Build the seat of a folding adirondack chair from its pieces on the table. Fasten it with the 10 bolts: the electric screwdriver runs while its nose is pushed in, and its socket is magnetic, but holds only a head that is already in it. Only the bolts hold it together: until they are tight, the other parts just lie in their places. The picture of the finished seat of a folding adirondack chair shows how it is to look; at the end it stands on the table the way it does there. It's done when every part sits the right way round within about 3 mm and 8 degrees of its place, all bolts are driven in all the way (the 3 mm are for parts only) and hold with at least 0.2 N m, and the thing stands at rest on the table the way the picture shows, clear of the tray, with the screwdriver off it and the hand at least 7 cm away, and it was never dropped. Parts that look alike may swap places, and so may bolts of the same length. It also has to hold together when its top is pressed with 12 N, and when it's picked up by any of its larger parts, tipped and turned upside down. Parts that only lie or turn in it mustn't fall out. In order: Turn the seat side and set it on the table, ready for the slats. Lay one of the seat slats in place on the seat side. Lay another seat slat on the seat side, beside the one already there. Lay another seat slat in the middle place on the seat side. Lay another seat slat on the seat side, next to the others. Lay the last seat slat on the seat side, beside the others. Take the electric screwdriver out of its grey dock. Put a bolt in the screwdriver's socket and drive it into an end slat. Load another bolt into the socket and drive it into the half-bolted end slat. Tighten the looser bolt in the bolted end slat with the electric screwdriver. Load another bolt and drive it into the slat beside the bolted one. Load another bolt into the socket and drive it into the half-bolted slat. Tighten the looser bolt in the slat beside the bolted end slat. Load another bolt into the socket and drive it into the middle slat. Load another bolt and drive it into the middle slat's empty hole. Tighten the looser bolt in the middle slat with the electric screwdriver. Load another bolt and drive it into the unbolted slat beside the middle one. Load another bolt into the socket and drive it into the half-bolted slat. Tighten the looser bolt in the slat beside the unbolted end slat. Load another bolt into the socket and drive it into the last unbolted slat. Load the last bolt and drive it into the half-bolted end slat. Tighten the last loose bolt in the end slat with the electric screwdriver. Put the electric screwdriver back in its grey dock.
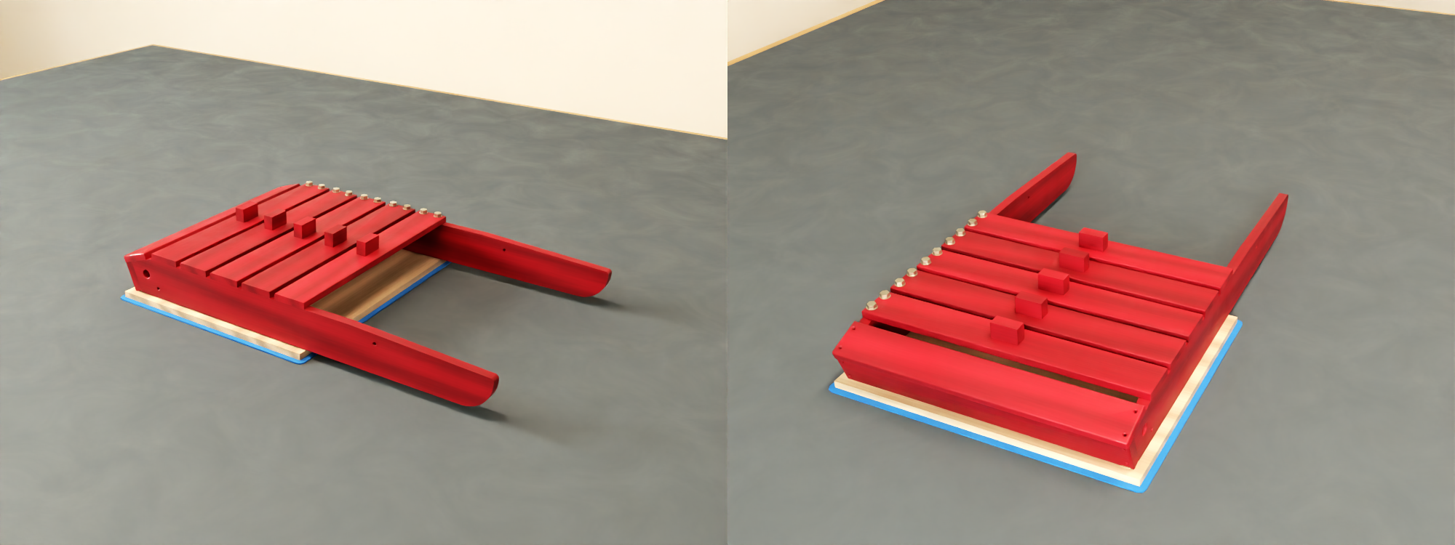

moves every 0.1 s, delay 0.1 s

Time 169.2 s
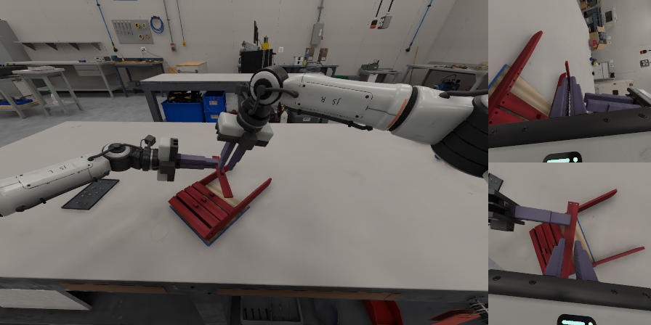C535 R487569353462589525590530533020e575518298 L476576366589533532533406505004e380548277

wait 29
R499501500
R497504500
R496507501
R495508501
R495508501
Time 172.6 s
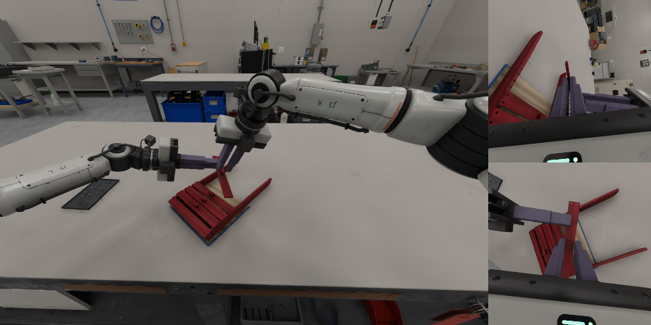C535 R486571353462589525590530533020e574519298 L476576366589533532533406505004e380548277

R496507502
R498506502
hold
hold
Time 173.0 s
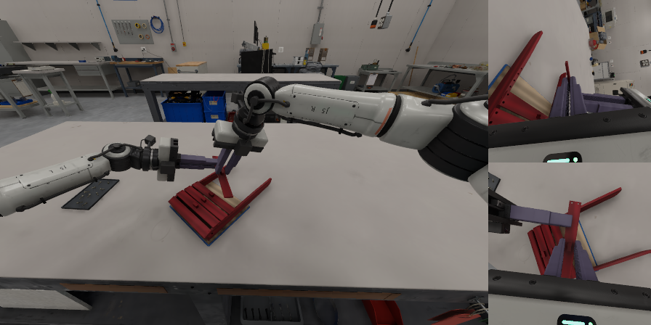C535 R484574354462589525590529533020e573520299 L476576366589533532533406505004e380548277

R500500500500500500480
R500500500
hold
hold
hold
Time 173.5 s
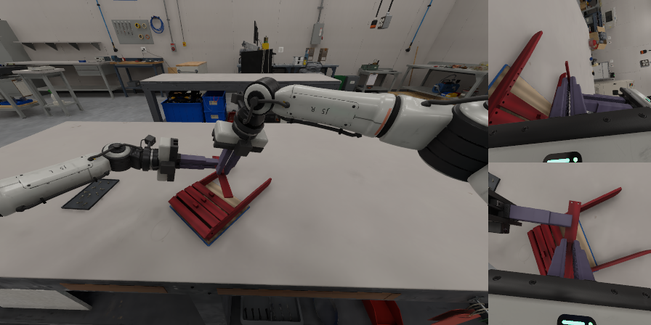C535 R484574354462589525590530533007e573520299 L476576366589533532533406505004e380548277

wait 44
L500500500500500500515
hold
hold
hold
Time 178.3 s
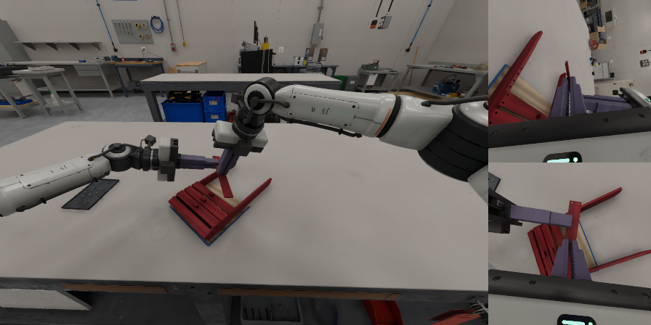C535 R484574354462589525590530533007e573520299 L476576366589533532533406505014e380548277

hold
hold
L498500500
L494497498
L488493497
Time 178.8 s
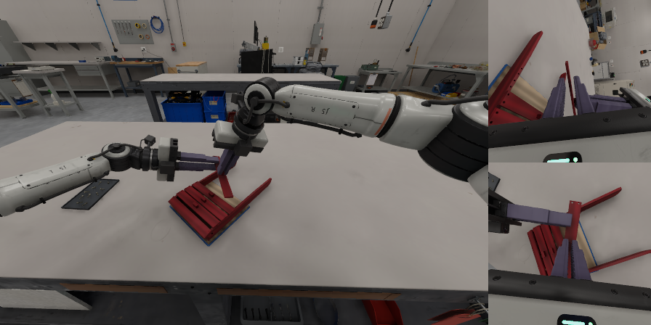C535 R484574354462589525590529533007e573520299 L475576366589533532533406505019e380548277

L480485496
R498500500501499499500 L474476497
R495503499501496497500 L474466502
R492507499502492495500 L478459507
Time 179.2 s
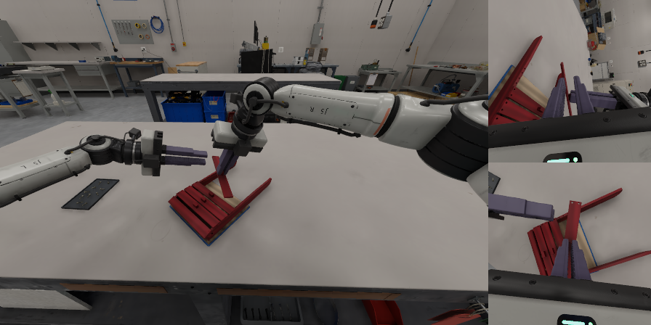C535 R484574354462589525590528534007e572520299 L466568365589533532533406505019e376545273

R491513499504486491500 L483455510
R491517499505480488500 L488452511
R493521499505477486500 L493451509
R496523500505477486500 L497452504e505479506
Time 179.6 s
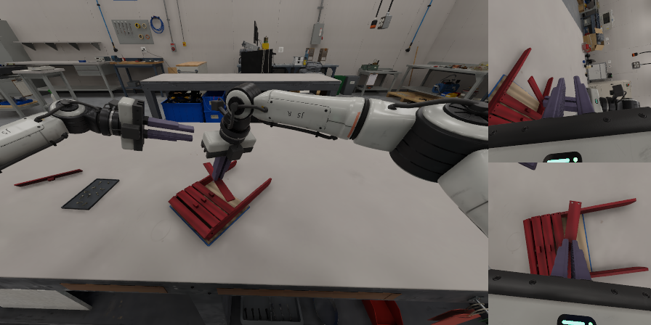C535 R479580353470593522581513557007e564522300 L459547369589533532533406505019e377539274

R499522500504481489500 L502455496
R500519500502487493500 L508460489
R501515500501494496500 L511469485
R500509500 L510477485
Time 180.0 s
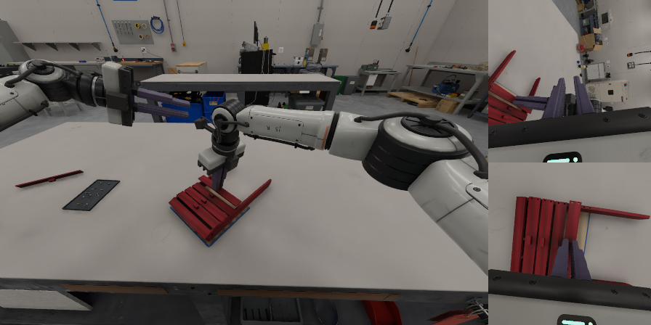C535 R478590354479596520565499576007e555525301 L461530366589533532533406505019e378531276

L507486488
R500501500 L504493493
L502498497
hold
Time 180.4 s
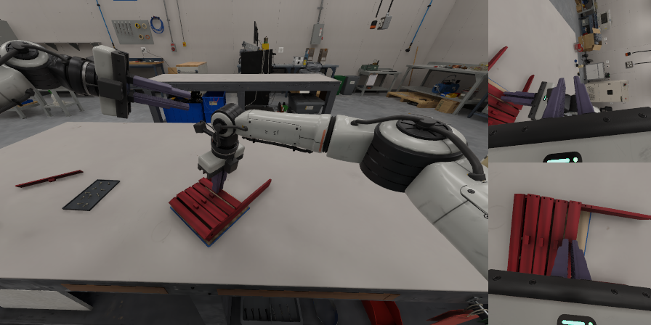C535 R478591354479596520565498576007e554526301 L464524362589533532533406505019e377529274

hold
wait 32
R500501500
R500503500
R500503500
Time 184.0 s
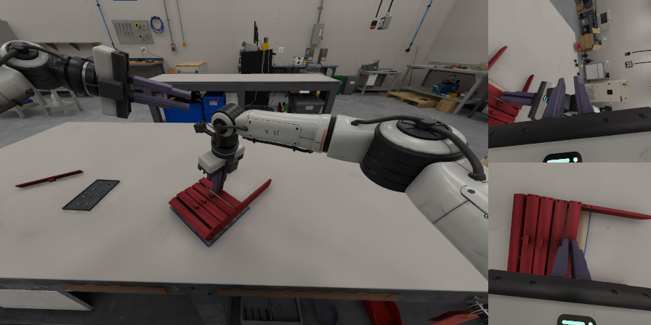C535 R478591354479596520565498576007e555527301 L464524362589533532533406505019e377529274

R500503500
hold
R500501500
R500501500
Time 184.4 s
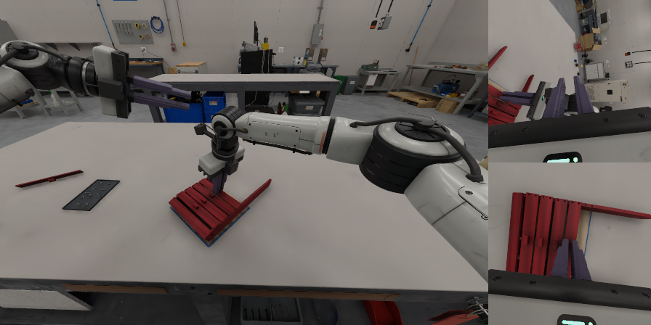C535 R478593354479596520565498576007e555527301 L464524362589533532533406505019e377529274

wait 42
R500501500500500500514
R500501500500500500511
hold
hold
hold
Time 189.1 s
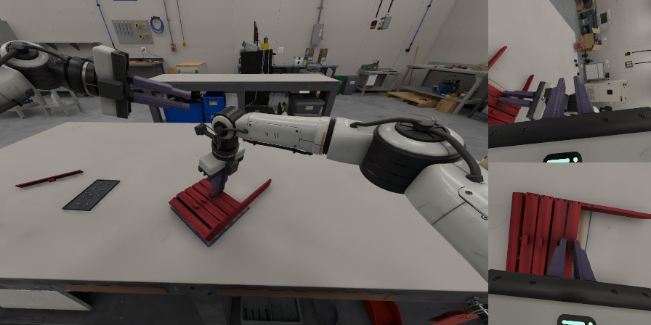C535 R478593354479596520565498576019e555527301 L464524362589533532533406505019e377529274

hold
R500498500
R500493500
R503487499
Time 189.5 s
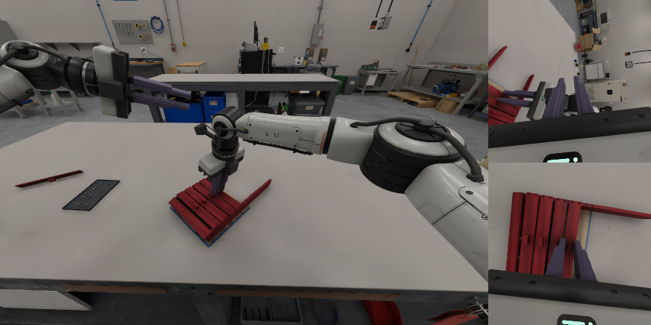C535 R478592354479596520565498576018e555527301 L464524362589533532533406505019e377529274

R510480497
R519474494
R528473492
R535476491
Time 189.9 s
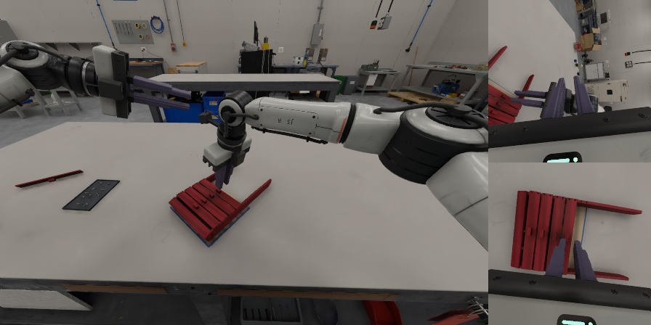C535 R484583352479596521565498576018e560523301 L464524362589533532533406505019e377529274

R538477490
R538474488
R535469488
R531465489
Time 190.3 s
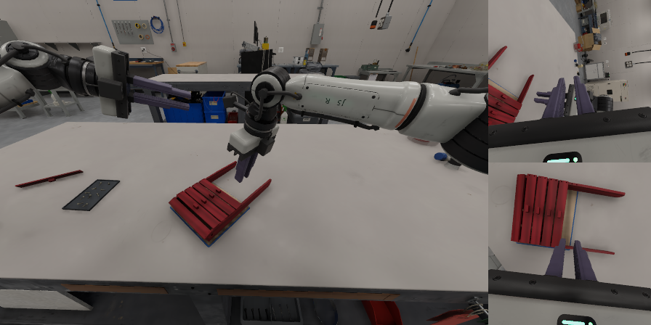C535 R501571347479596521565498576018e577517297 L464524362589533532533406505019e377529274

R526463489
R523464490
R518469492
R514475494
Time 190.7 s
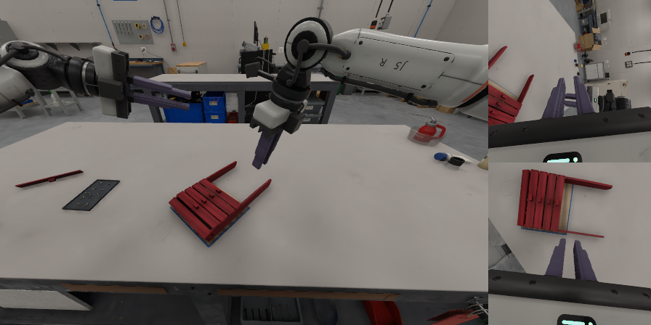C535 R512555343479596521565498576018e587510292 L464524362589533532533406505019e377529274

R508484496
R504492498
R502497499
hold
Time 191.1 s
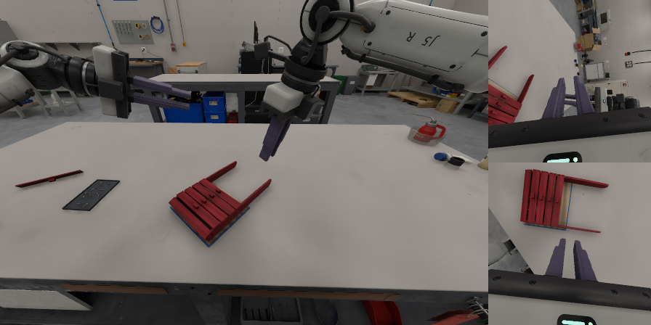C535 R515549341479596520565498576018e589507290 L464524362589533532533406505019e377529274

hold
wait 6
R498500500500499500500 L498500500 B500500504
R495500501 L494500499500499500500 B500500511
R491500501500498500500 L489500497500498500500 B500500518
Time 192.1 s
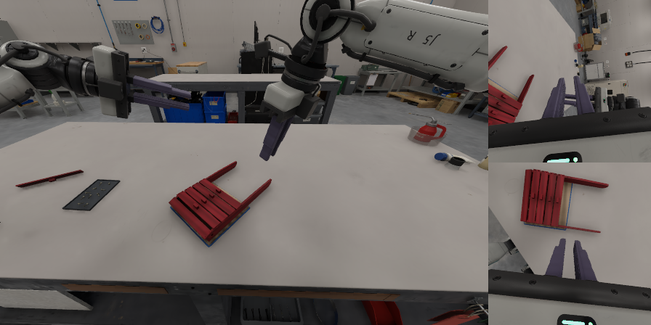C535 R515549341479596520565498576018e589507290 L463524362589533532533406505019e377529274

R488500501500497500500 L486500496500497500500 B500500524
R487500501500497500500 L486500496500497500500 B500500530
R488500501500497500500 L486500496500498499500 B500500537
R488500501500497500500 L486500496500498500500 B500500543
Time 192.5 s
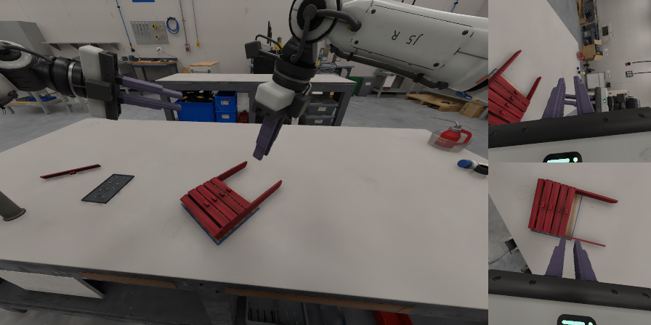C535 R510549342478596519562498579018e585507291 L458524360588533535533406506019e374530269

R488500501 L486500496500497500500 B500500548
R488500500501498500500 L487499496500497500500 B500500553
R489500500501497500500 L488500496500498500500 B500500558
R490500500500497500500 L489500496500498500500 B500500563
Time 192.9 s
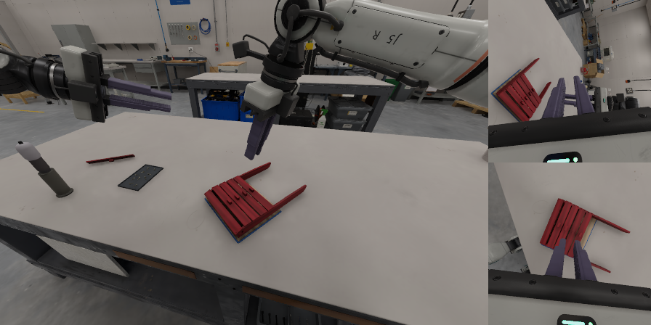C535 R505549342478596518559498581018e581507293 L452524358586532539532406507019e371530264

R490500500500498500500 L489500496500498500500 B500500567
R491500500500498500500 L490500496500498500500 B500500571
R492500500 L491500497 B500500574
R493500500500499501500 L492500497500499500500 B500500577
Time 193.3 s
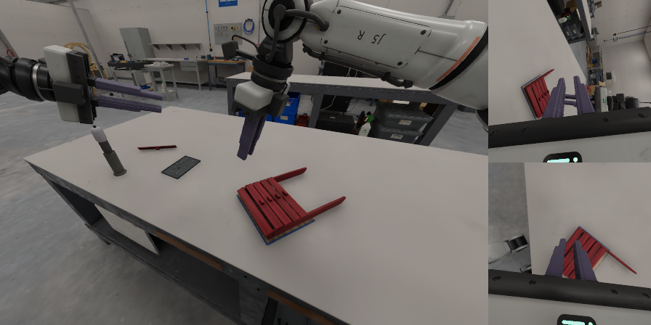C535 R501549342477596517556498583018e577507294 L447524357585532542532406508019e369531260

R494500500501498501500 L493500497500498500500 B500500579
R495500500 L494500498 B500500581
R495500500 L496500498 B500500582
R497500500 L497500499 B500500582
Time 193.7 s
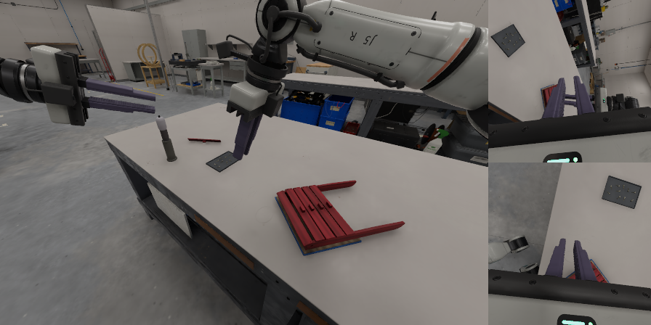C535 R498549342476596517554498584018e575507294 L444524355584532544532406509019e368532258

R499500500500499500500 L498500499 B500500583
R499499500 L499500499500499500500 B500500582
R499500500500500500500 L500500500 B500500581
R501500500 L502500501 B500500580
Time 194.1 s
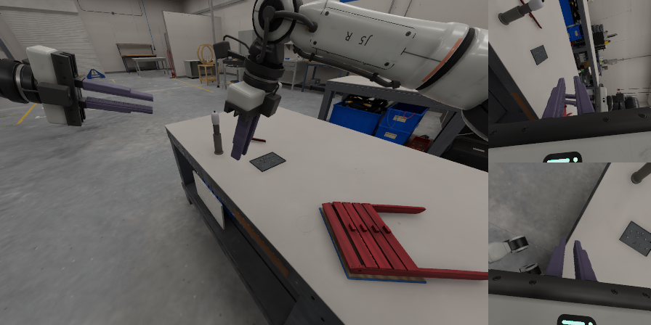C535 R497549342476596517553498585018e574507295 L443524355584532544531406509019e367532257

R503500500 L503500501500501500500 B500500578
R504500500500501500500e504496497 L504500501 B500500575
R505500500 L505500502500501500500 B500500572
R506499500501502500500 L506500502500502500500 B500500568
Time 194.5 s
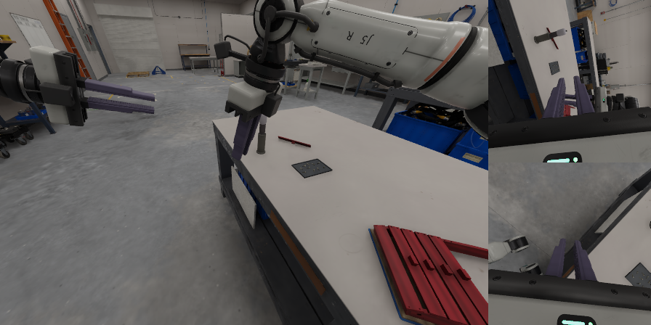C535 R498549342476596517553498585018e573506296 L444524355584532544531405509019e366532254

R507500500 L508500502 B500500564
R507500500500501500500 L509500503500501500500 B500500560
R508500500500502500500 L509499503500502500500 B500500555
R509500500500502500500 L509500504 B500500550
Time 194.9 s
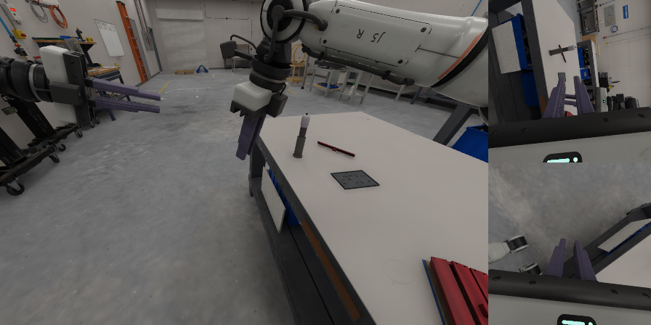C535 R501549342477596518555498583018e577506293 L447524357585532542532405508019e369531260

R510500500500502500500 L511500504500502500500 B500500545
R510500500500503500500 L512500504500503501500 B500500539
R511500500500503500500 L513500504500503501500 B500500532
R513500499500502500500 L514499504500502500500 B500500526
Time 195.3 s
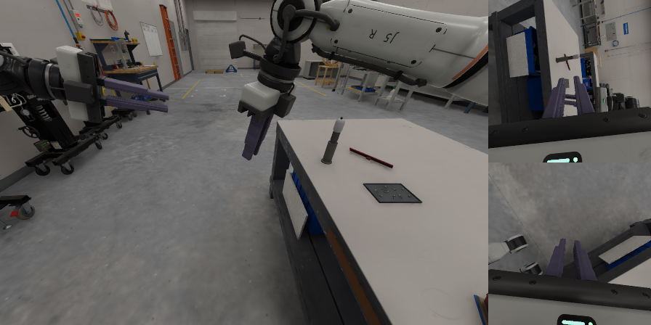C535 R505549342478596519559498581018e581506292 L452524358586532539532406507019e371531265

R513500499500502500500 L514500504500502500500 B500500520
R512500499500503501500 L514500504500503500500 B500500513
R513500499500503500500 L515500504500503500500 B500500507
R513500499500503500500 L515500504500503500500 B503500502
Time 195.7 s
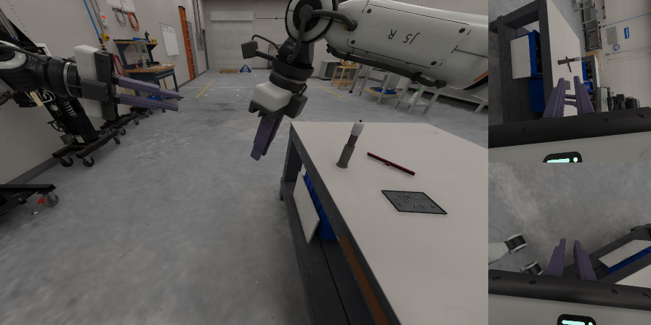C535 R510549341478596520562498579018e586506291 L458524360588533535533406506019e374530270

R511500499500503500500 L512500503500502500500e506496508 B510500500
R507500500 L508501503500502500500 B520500499
R504501501 L505501502 B530500500
R501501501499500500500 B538500500
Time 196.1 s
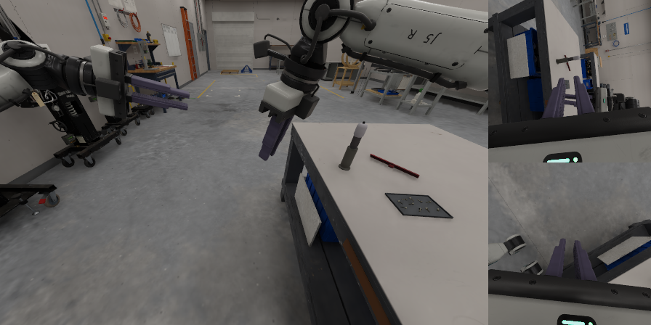C534 R515549341479595521565498576018e589507290 L463524362589533532533406504019e377529274

B546500500
B553500500
B559500501
B563500501
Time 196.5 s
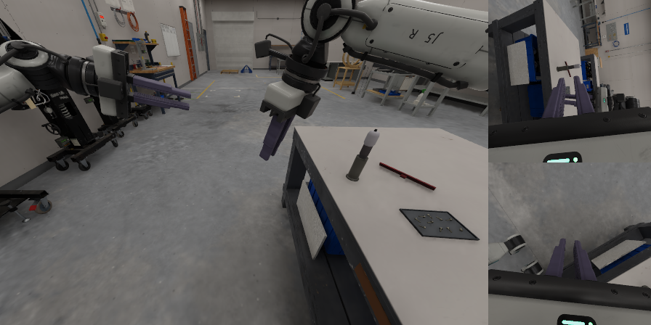C535 R515549341479596520565498576018e590507289 L464524362589533532533406504019e377529274

B565500500
B566500500
B566500500
B565500500
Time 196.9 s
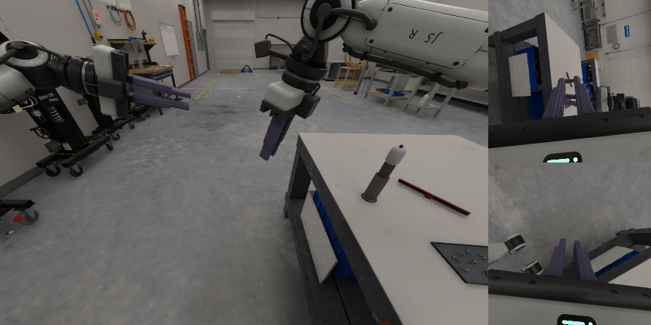C535 R515549341479596520565498576018e589507289 L464524362589533532533406504019e377529274

B561500500
L500500500 B556500500
B551500500
B544500500
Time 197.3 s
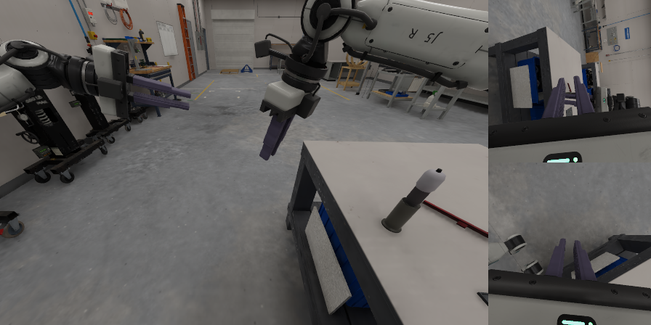C535 R515549341479596520565498576018e590506292 L464524362589533531533406504019e377529276

B536500500
B527500500
B517500500
B507500500
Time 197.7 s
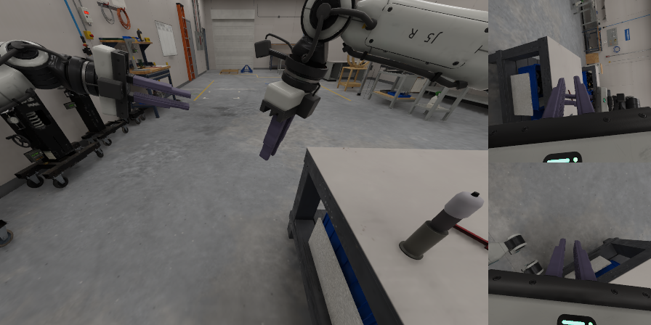C535 R515549341479596520565498576018e589506289 L464524362589533531533406504019e377529274

R501499499 B501500497
R504499499500501500500 L504499500 B500500491
R508500499500502500500 L510500502500501500500 B500500484
R512501499500503500500 L515500504500503500500 B500500476
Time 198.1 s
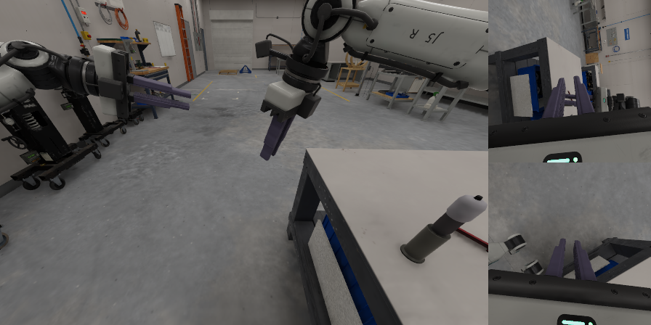C535 R516549341479596520565498576018e590507289 L464524362589532532533406504019e377529274

R514500498500503500500 L516500503500504500500 B500500468
R515500498500503500500 L517500503500503500500 B501500462
R514500497500503500500 L517500503500503500500 B501500456
R513500497500503500500 L516500503500503500500 B500500449
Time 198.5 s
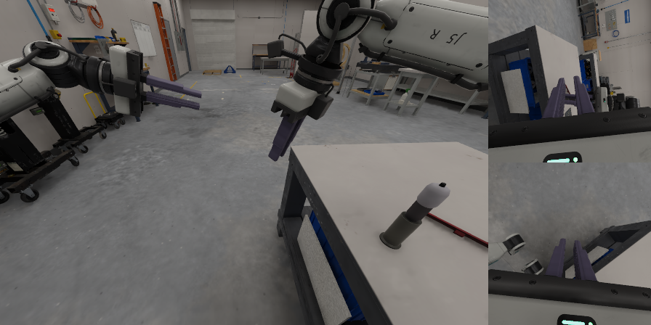C535 R522549340480596521569498573018e595507287 L471524363591532527533406503019e381529279

R512500497500503500500 L515500502500502500500 B500500443
R512500498500503500500 L514499501500502500500 B500500438
R511500498 L513500502500502500500 B500500434
R510500498499502500500 L512500502500502500500 B500500430
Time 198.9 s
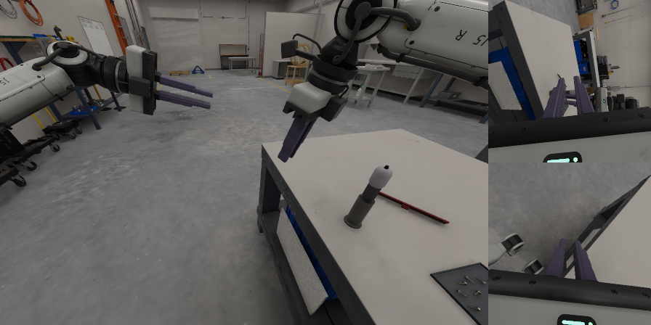C535 R527549339481596522572498569018e599508284 L478524364592533523533406502019e385528283

R508500497500502500500 L511500501500502500500 B500500426
R507500498500502500500 L509500501500502500500 B500500423
R507499498500502500500 L508500500 B500500421
R506500499 L506500501 B500500419
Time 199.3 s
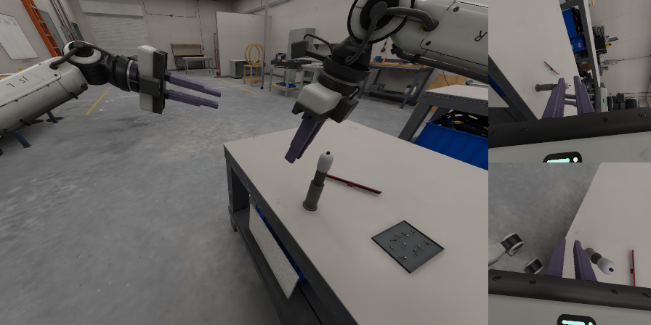C535 R531549338481596523574498567018e602508283 L483524365592533520533406500019e389528287

R504500499 L505500500500501500500 B500500418
R502500499 L503500500 B500500418
B500500419
L499499500 B500500421
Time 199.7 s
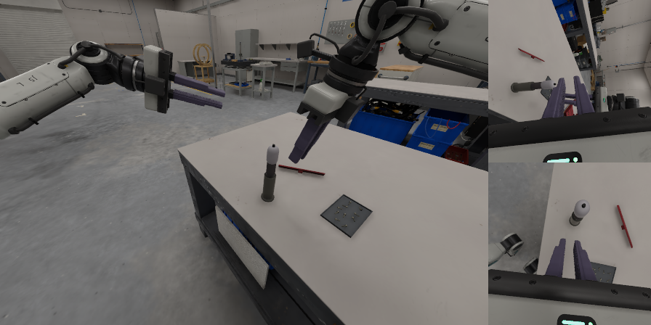C535 R533549338482596523575498567018e603508282 L485524365593533518533406500019e391528288

R498500500 L497499500 B500500423
R497500501 L496500500501499500500 B500500425
R496500501 L495500499501498500500 B500500428
R495500501500499500500 L494500499500498500500 B500500432
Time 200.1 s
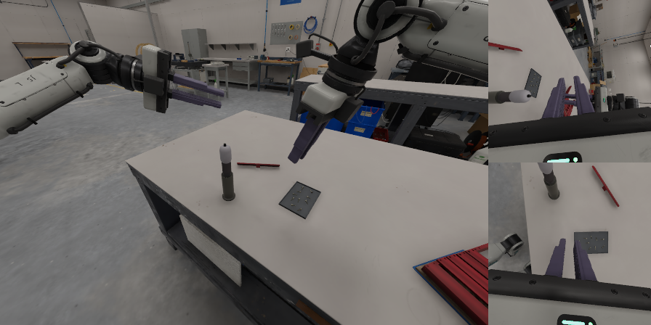C535 R532549338482596523575498567018e603508282 L484524365593533519533406500019e390528287

R493500501500498500500 L492500499 B500500437
R492500502500498500500 L490500499500498500500 B500500442
R491500502500498499500 L489500499 B500500447
R490500502500498499500 L488500498500498499500 B500500453
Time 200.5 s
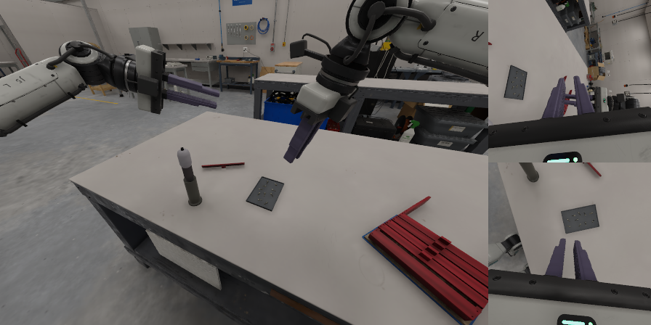C535 R530549338481596523573499568018e601508283 L481524365592533521533406501019e387528285

R489500503500498500500 L486500498500497499500 B500500459
R488500503500497500500 L485500498500497500500 B500500466
R487500502500497500500 L485500498500497500500 B500500473
R486500502500497500500 L484500497500497500500 B500500481
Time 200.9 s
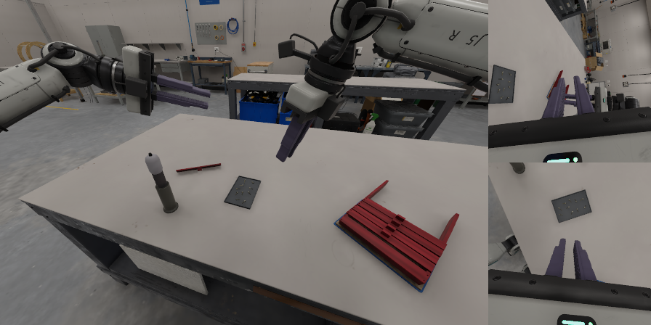C535 R525549340481596522570498571018e597508286 L475524364591532525533406502019e383529282

R485500503500497500500 L483500497500497500500 B500500489
R485500502500497500500e489496504 L482500497500497500500e490497487 B500500495
R487499502500497500500 L484500497500497500500
R490499501500497500500 L488499497500498500500
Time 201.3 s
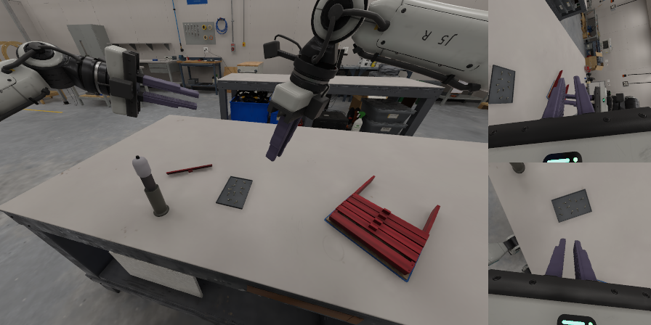C535 R518549341480596520567498574018e592507288 L467524363590532529533406504019e379529276

R494500501 L493500498
R497501501 L497500499500499500500
L499500500
hold
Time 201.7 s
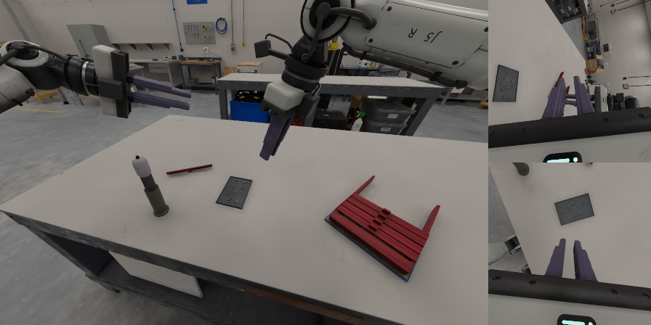C535 R515549341479596520565498576018e589506289 L464524362589532532532406504019e377529273

hold
hold
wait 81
L500501500
L500506503503500503500
